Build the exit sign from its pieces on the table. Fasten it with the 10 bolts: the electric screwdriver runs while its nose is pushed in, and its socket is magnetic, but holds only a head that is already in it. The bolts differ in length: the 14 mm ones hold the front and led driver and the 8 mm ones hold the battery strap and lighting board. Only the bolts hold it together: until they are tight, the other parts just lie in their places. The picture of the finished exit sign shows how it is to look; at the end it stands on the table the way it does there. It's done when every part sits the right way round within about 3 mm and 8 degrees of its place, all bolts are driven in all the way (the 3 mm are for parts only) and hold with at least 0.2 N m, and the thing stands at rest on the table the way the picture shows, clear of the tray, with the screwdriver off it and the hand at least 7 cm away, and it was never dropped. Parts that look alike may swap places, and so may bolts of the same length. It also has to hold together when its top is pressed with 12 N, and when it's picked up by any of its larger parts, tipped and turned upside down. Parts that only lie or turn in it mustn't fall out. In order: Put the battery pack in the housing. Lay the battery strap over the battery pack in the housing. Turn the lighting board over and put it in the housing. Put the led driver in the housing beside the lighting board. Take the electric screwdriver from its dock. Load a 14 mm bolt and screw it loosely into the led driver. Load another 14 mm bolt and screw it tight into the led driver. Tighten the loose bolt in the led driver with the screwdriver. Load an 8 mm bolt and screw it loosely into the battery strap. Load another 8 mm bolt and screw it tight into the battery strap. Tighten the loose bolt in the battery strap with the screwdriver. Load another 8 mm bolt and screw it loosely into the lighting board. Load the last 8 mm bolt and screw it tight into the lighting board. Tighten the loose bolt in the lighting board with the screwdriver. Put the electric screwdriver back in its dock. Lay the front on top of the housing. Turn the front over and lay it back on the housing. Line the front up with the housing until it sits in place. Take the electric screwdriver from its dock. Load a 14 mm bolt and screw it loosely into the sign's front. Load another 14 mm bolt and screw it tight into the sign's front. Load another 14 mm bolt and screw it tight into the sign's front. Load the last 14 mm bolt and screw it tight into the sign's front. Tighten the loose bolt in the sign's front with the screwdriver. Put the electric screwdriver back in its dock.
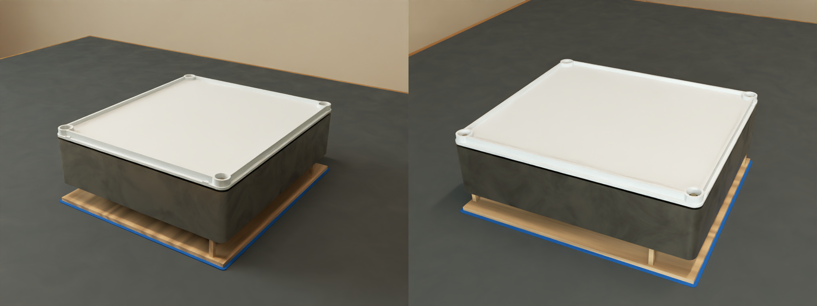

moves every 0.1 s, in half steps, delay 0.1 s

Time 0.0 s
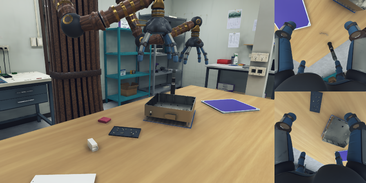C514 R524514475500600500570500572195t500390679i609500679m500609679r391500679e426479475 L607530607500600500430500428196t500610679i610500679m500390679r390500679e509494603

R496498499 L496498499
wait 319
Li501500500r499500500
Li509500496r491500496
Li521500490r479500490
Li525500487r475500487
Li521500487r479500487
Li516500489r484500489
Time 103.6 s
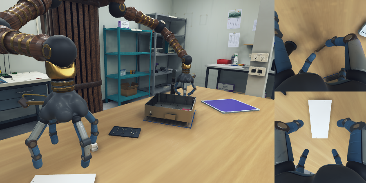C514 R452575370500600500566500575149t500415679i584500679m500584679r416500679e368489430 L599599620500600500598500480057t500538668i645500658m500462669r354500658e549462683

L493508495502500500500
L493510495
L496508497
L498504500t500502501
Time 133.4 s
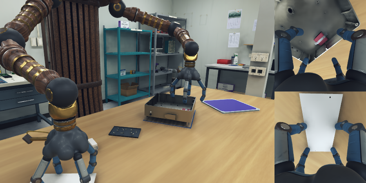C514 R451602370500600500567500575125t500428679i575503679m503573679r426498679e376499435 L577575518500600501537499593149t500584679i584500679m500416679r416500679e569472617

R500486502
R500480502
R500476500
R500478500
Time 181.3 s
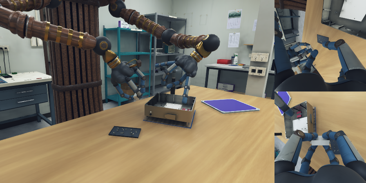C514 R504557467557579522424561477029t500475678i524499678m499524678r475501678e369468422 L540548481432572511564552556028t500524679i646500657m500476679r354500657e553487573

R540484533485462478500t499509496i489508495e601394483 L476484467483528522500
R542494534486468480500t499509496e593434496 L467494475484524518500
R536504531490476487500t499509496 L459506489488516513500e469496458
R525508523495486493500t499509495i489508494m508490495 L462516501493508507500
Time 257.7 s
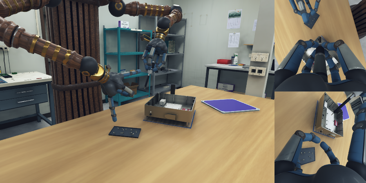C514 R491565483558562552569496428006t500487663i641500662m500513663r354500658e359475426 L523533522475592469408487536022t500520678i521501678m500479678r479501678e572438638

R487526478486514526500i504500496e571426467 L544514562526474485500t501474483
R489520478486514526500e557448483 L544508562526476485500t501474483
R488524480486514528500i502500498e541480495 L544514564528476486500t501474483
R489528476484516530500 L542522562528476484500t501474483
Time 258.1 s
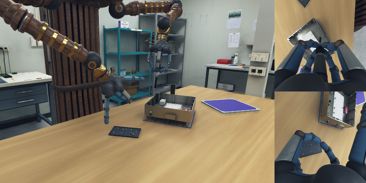C514 R489572477549578540561501421006t500487663i645500658m500513663r354500658e372458419 L534538537490598484402492515022t500520678i521501678m500478677r479501678e571427639

R490528472482518530500 L540530552524478485500t501474483
R490528472482518530500 L531540538520482488500t501474483
R489526474484516530500 L519548523513490494500t501474483e508522469
R487526474484516530500 L507556509506496497500t501474483
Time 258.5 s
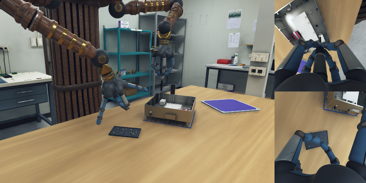C514 R486579470534591524550503413006t500487663i646500657m500513663r354500658e380458419 L543546548500600500400500500022t500520678i521501678m500478677r479501678e572425636

R485528474484516530500 L501560504t501474483
R483532476484516530500e570498503 L495560505t501474483m501531478e504546484
R485534478484516528500 L495546505t501474483
R487538476484514528500 L497530504t501474483
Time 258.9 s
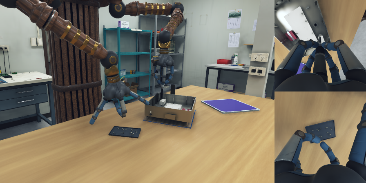C514 R483586463515598509538503408006t500487663i646500657m500513663r354500658e393456419 L543560549500600502400500499022t500520678i521501678m500479677r479501678e573434632

R490542481487510522500 L498514502t501474483
R492552487492508517500e552528517 L496506501t501474483
R495546493495506509500 Lt502474483
R496532499 Lt502474483
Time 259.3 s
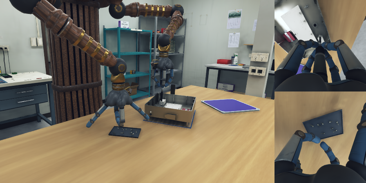C514 R481596459500600501531501405006t500487663i646500657m500513663r354500658e405460422 L543563549500600501400500499022t500520678i521501678m500479677r479501678e573438632

R496518501 L498496500t502474483
Lt502474483
Lt502474483
Lt502474483
Lt502474483
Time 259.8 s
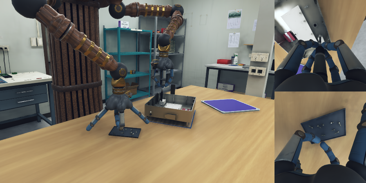C514 R481600459500600500530500405006t500487663i646500657m500513663r354500658e407464423 L543563549500600501400500499022t500520678i521501678m500479677r479501678e573438632

Lt502474483
Lt502474483
Lt502474483
Lt502474483
Lt502474483r530501480
Lt502474483
Lt502474483
Lt502474483
Lt502474483
Lt502474483
Lt502474483
Lt502474483
Lt502474483
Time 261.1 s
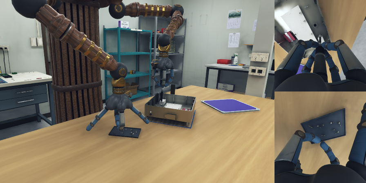C514 R481600459500600500530500405006t500487663i646500657m500513663r354500658e407464423 L544563549500600501400500499022t500520678i521501678m500478677r479501678e573438632

Lt502474483
Lt502474483
Lt502474483
Lt502474483
Lt502474483
Lt502474483
Lt502474483
Lt502474483
Lt502474483
Lt502474483
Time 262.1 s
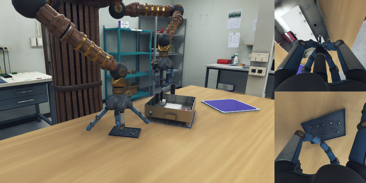C514 R481600459500600500530500405006t500487663i646500657m500513663r354500658e407464423 L543563549500600501400500499022t500520678i521501678m500478677r479501678e573438632

Lt502474483
Lt502474483
Lt502474483
L496498499t502474483
L496500499t502474483
L498504500t502474483
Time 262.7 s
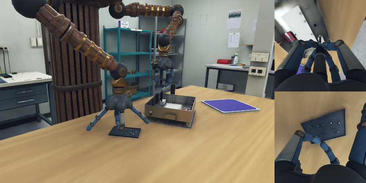C514 R481600459500600500530500405006t500487663i646500657m500513663r354500658e407464423 L543564549500600501400500499022t500520678i521501678m500478677r479501678e573438632

L498506500498500498500t502474483
L498504500t502474483
L498506502t502474483
Lt502474483
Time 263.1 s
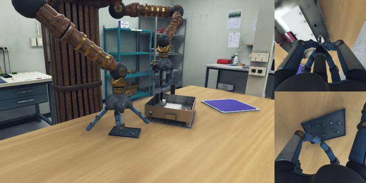C514 R480600459500600500530500405006t500487663i646500657m500513663r354500658e407464423 L543565549501600501400501499022t500520678i521501678m500479677r479501678e573439632

L500506500t502474483
Lt502474483
Lt502474483
Lt502474483
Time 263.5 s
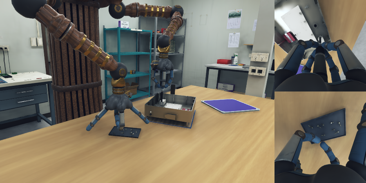C514 R480600459500600500530500405006t500487663i646500657m500513663r354500658e407464424 L543565549501600501400501499022t500520678i521501678m500479677r479501678e573440632

Lt502474483i464501473
Lt502474483
Lt502474483
Lt502474483
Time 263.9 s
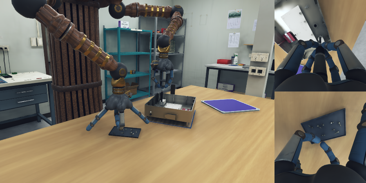C514 R480600459500600500530500405006t500487663i646500657m500513663r354500658e407464423 L543565549501600501400501499022t500520678i521501678m500479677r479501678e573440632

Lt502474483
Lt502474483
Lt502474483
L498502502t502474483
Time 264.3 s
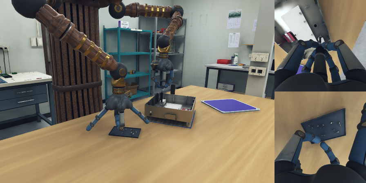C514 R480600459500600500530500405006t500487663i646500657m500513663r354500658e407464423 L544566549501600501400501499022t500520678i521501678m500478677r479501678e573440632

Lt502474483
Lt502474483
Lt502474483
Lt502474483
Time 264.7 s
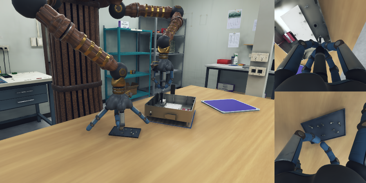C514 R481600459500600500530500405006t500487663i646500657m500513663r354500658e407464423 L543566549501600500400501499022t500520678i521501678m500478677r479501678e573440632

Lt502474483
L498496500t502474483
L498494498t502474483
Lt502474483
Lt502474483
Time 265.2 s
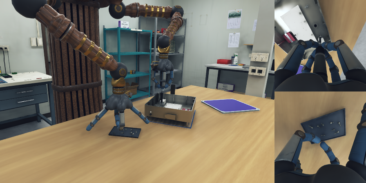C514 R481600459500600500530500405006t500487663i646500657m500513663r354500658e407464423 L544566548501600501400501499022t500520678i521501678m500478677r479501678e573440632

L496498499t502474483e501496490
Lt502474483
L496500499t502474483
Lt502475483
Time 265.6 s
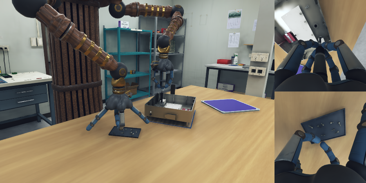C514 R481600459500600500530500405006t500487663i646500657m500513663r354500658e407464424 L544566548501600500400501499022t500520678i521501678m500478677r479501678e574439631

Lt502475483m502532478
Lt502475483i464502474
Lt502475483
Lt502475483
Lt502475483
Lt502475484
Lt502475484
Lt502475484
Lt502475483
Lt502475483
Lt502475484i464501474
Lt502475484
Lt502475484m501532478
Lt502475484
Lt502475484
